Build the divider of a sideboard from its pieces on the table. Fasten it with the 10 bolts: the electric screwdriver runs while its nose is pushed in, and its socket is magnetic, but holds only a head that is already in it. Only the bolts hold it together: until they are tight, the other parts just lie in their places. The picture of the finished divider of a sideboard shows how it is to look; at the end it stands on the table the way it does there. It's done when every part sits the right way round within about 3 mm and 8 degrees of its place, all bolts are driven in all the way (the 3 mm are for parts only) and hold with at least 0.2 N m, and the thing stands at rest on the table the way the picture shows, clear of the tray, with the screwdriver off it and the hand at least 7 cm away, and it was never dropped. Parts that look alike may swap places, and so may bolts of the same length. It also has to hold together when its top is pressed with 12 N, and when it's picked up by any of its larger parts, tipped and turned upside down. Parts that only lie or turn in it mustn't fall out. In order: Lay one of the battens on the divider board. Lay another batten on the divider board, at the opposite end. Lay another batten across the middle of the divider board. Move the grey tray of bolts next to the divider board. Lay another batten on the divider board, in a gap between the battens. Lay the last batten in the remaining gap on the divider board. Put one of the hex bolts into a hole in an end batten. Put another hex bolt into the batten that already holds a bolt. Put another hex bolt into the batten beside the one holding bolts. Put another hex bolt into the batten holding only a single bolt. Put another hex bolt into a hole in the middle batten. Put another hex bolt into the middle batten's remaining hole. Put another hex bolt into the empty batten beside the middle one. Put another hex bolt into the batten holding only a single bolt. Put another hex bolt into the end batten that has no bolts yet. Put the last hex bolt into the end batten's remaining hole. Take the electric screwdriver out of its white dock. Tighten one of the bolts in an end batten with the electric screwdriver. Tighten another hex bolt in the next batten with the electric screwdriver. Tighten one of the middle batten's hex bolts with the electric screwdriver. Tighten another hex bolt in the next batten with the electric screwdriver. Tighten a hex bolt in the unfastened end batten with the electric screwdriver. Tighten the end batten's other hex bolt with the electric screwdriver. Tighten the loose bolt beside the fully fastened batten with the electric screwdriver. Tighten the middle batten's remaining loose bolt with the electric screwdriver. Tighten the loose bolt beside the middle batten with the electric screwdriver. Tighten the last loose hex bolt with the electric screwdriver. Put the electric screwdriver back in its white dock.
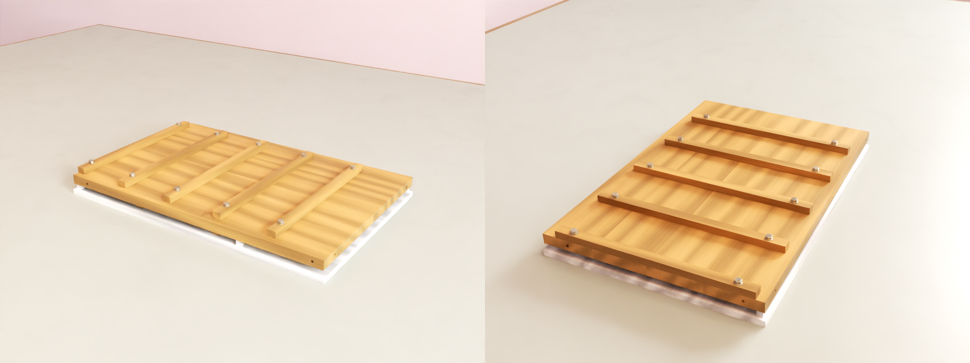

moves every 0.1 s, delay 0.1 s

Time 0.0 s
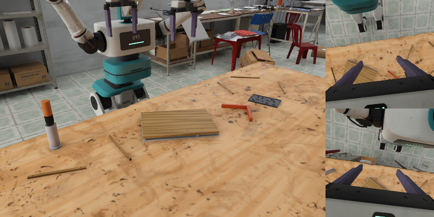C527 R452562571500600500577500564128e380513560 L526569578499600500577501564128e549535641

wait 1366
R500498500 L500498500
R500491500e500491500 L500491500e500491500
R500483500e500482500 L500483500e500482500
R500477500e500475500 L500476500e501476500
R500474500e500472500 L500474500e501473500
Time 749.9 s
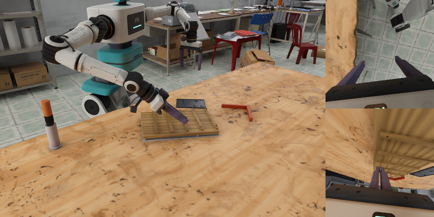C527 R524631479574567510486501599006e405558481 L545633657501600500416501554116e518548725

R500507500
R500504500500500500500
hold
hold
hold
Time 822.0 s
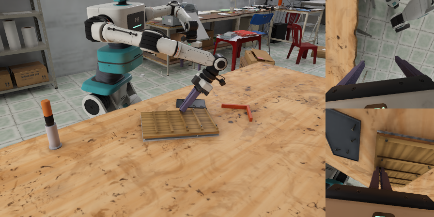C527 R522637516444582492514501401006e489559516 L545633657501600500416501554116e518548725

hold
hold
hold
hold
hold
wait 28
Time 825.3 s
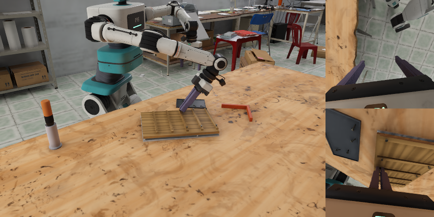C527 R522637516444582492514501401006e489559516 L545633657501600500416501554116e518548725

hold
hold
hold
hold
hold
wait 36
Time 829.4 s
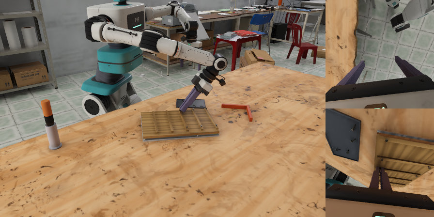C527 R522637516444582492514501401006e489559516 L545633657501600500416501554116e518548725

hold
hold
hold
hold
hold
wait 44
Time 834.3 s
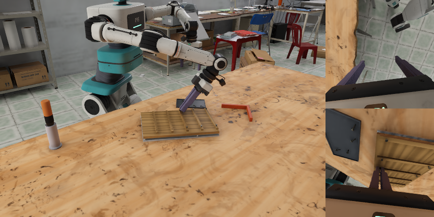C527 R522637516444582492514501401006e489559516 L545633657501600500416501554116e518548725

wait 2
R500501500
R500501500500500500514
R499501500500500500509
R499502500
hold
R500502500
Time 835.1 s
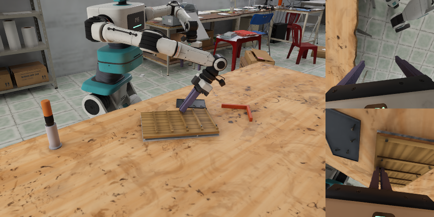C527 R522638516444582492514501401006e489559515 L545633657501600500416501554116e518548725

hold
R500500500
R501497500
R501495500
R502490501
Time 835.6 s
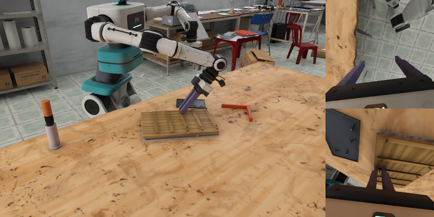C527 R522638516444582492514501401015e489559516 L545633657501600500416501554116e518548725

R504485502500499499500
R505483503501495498500
R505483504503490497503
R507485506504484494500
R508490508505478492500
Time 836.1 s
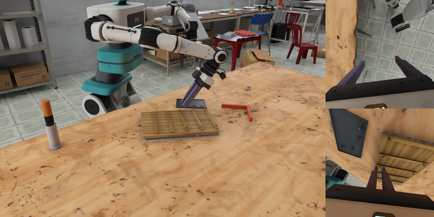C527 R524630517447584490522502402015e489554514 L545633657501600500416501554116e518548725

R508494510506472492500
R509498512506468491503
R510500513505466491495
R510501513503466492500
R510501513501465493500
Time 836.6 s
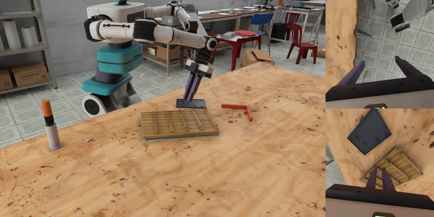C527 R529627523471593476570503428018e484546508 L545633657501600500416501554116e518548725

R509502514499465494500
R509502513497465495500
R510503513495465496500
R510504514493465497500
R510504514491466497500
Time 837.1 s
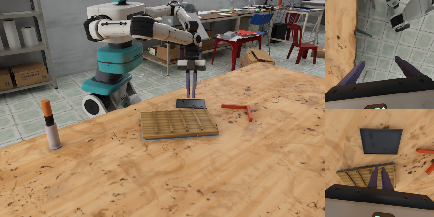C527 R535628530502593463599493488013e482543506 L545633657501600500416501554116e518548725

R510504514489466497500
R510505515488467498500
R508508513488471499500
R507510511488475499500
R505512508490481499500
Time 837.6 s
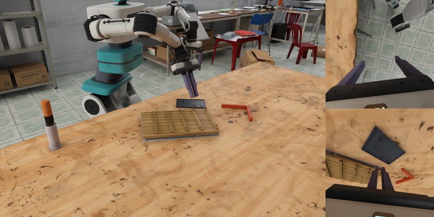C527 R540631538532583455587493550013e485542510 L545633657501600500416501554116e518548724

R504514506493487500500
R502514503497493500500
R500513501499498500500
R499510500
R500507499
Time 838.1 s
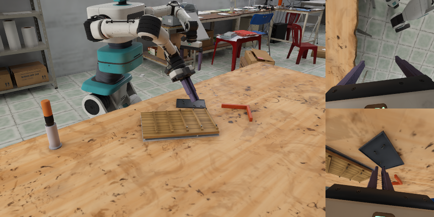C527 R542637541543578454574499568013e488545514 L545633657501600500416501554116e518548724

R500504499
hold
hold
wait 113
R500501500
R500503501500499500500
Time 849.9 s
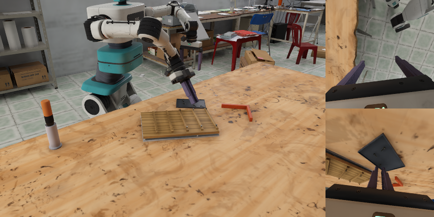C527 R542640541543578454574499567013e488546514 L545633657501600500416501554116e518548725

R500505501
R499506501500499501500
R499506501
R500504500
hold
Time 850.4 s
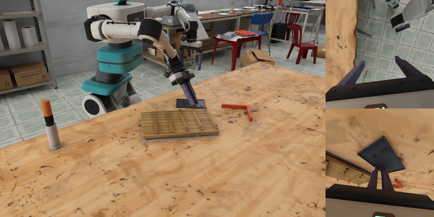C527 R541643541543578454573500568013e489548515 L545633657501600500416501554116e518548725

hold
R500500500500500500487
hold
hold
hold
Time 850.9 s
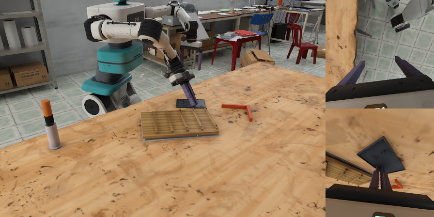C527 R541643541543578454573500568006e489548515 L545633657501600500416501554116e518548725

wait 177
R500499500
R500498500
R500493500
R500488500
R498483498502501498500
R496480493504504496500
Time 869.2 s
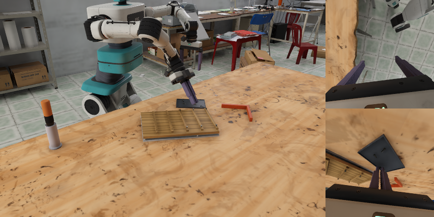C527 R542640541543578455573500568006e488546514 L545633657501600500416501554116e518548725

R493479486508509493500
R490481481513514490500
R488485474518518486500
R484490468522522484500
R482493464524524483500
